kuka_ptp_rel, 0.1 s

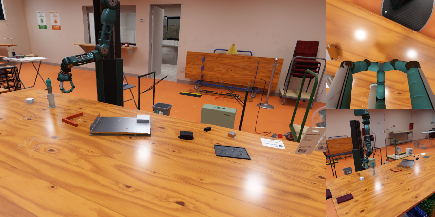R joints 71 6 73 -41 -71 -96, 128 -347 59, 0 0 -100, 81 59 0, 6, tips 0 -12 137, 11 6 137, -8 5 136. Torso joints 835. Base. Camera 1757 -196 494, -88 34 -34, 35 94 5

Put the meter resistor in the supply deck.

PTP_REL {A1 -1.00, A2 0.84, A3 0.17, A4 -0.02, A5 -4.40, A6 3.83}
GRIP(0.0)
